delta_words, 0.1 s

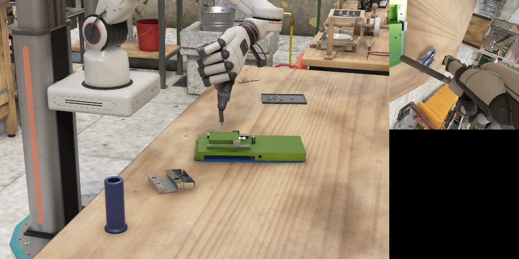R -17 449 1614, -93 37 -7, 13 13 -98, 0, tips 93 135 112, 31 52 96, 8 51 81, -16 50 78, -41 60 91. Base. Camera 1415, 0 34 94, 100 0 0

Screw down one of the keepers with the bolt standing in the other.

R left 13 down 8 away 21 tipaway 3 cw 10 tipright 2 open 1t498501501i500501497m500501497r500501498l500501500 B500500500
